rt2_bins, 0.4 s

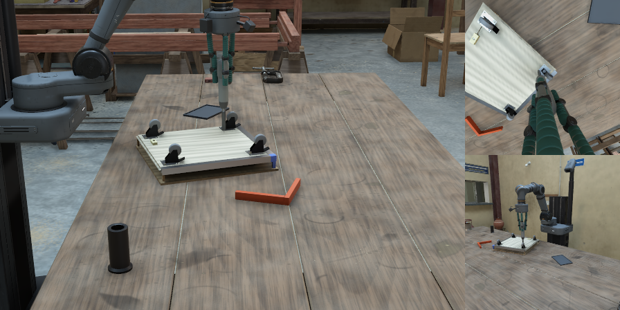R 574 92 196, 1 2 -100, -24 97 2, 33. Base. Camera 630 -1878 649, -1 94 -33, 100 1 -1

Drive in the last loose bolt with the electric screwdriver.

0 128 128 128 128 128 128 217 128 128 128
